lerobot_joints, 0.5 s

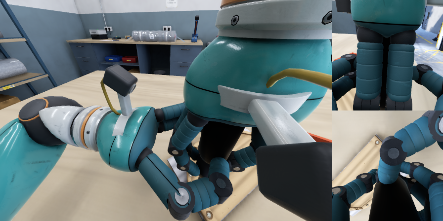R joints 90 37 -82 125 83 -82 17, 286 -24 149, 1 0 -100, 1 100 0, 19, tips 0 -18 145, 12 19 146, -12 17 146. L joints 3 5 -11 119 89 -78 24, 282 -33 187, 0 -100 -1, -100 0 0, 28, tips 0 22 129, 12 -23 130, -12 -23 130. Torso joints 486. Base. Head 12 36. Camera 194 18 298, 79 16 -59, 20 -98 0
{"right_j1.pos": 90.3, "right_j2.pos": 37.4, "right_j3.pos": -81.8, "right_j4.pos": 125.1, "right_j5.pos": 83.0, "right_j6.pos": -82.2, "right_j7.pos": 16.9, "right_grip.pos": 15, "right_thumb_x.pos": 0.0, "right_thumb_y.pos": -18.2, "right_thumb_z.pos": 144.8, "right_index_x.pos": 11.5, "right_index_y.pos": 19.4, "right_index_z.pos": 145.9, "right_middle_x.pos": -11.5, "right_middle_y.pos": 17.3, "right_middle_z.pos": 145.9, "left_j1.pos": 2.7, "left_j2.pos": 4.8, "left_j3.pos": -10.6, "left_j4.pos": 119.3, "left_j5.pos": 88.7, "left_j6.pos": -78.1, "left_j7.pos": 24.1, "left_grip.pos": 22, "left_thumb_x.pos": 0.0, "left_thumb_y.pos": 22.4, "left_thumb_z.pos": 128.8, "left_index_x.pos": 11.5, "left_index_y.pos": -23.0, "left_index_z.pos": 130.1, "left_middle_x.pos": -11.5, "left_middle_y.pos": -22.8, "left_middle_z.pos": 130.0, "t1.pos": 485.6, "forward.pos": 0.0, "left.pos": 0.0, "turn_left.pos": 0.0, "pan.pos": 11.8, "tilt.pos": 36.0}

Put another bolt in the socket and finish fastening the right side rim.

{"right_j1.pos": 90.0, "right_j2.pos": 37.2, "right_j3.pos": -82.1, "right_j4.pos": 125.0, "right_j5.pos": 82.5, "right_j6.pos": -82.0, "right_j7.pos": 16.9, "right_grip.pos": 3, "right_thumb_x.pos": 0.0, "right_thumb_y.pos": -6.3, "right_thumb_z.pos": 140.8, "right_index_x.pos": 11.5, "right_index_y.pos": 6.2, "right_index_z.pos": 141.0, "right_middle_x.pos": -11.5, "right_middle_y.pos": 9.1, "right_middle_z.pos": 142.9, "left_j1.pos": 2.5, "left_j2.pos": 4.9, "left_j3.pos": -10.5, "left_j4.pos": 119.1, "left_j5.pos": 88.9, "left_j6.pos": -78.1, "left_j7.pos": 23.7, "left_grip.pos": 10, "left_thumb_x.pos": 0.0, "left_thumb_y.pos": 14.6, "left_thumb_z.pos": 125.4, "left_index_x.pos": 11.5, "left_index_y.pos": -16.0, "left_index_z.pos": 127.7, "left_middle_x.pos": -11.5, "left_middle_y.pos": -15.9, "left_middle_z.pos": 127.7, "t1.pos": 485.4, "forward.pos": 0.0, "left.pos": -0.1, "turn_left.pos": 0.0, "pan.pos": 11.7, "tilt.pos": 36.0}
